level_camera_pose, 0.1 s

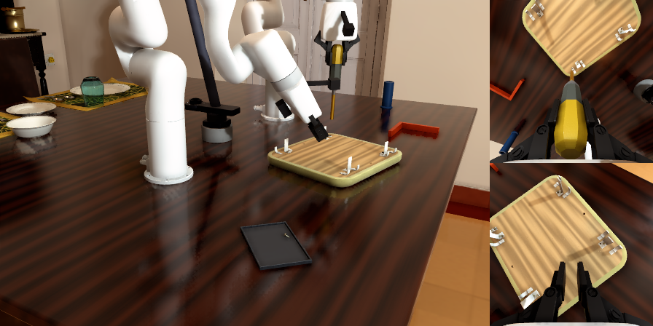R 186 337 1129, 53 83 14, 14 8 -99, 17. L 264 184 1355, 1 100 -1, -99 1 -11, 31. Camera 454, 0 35 93, 100 0 0
R546584532553583514514508401017 L566546589501600499401501489031

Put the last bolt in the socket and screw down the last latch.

R545582528550586514496518402013 L566546589501600499401501489000
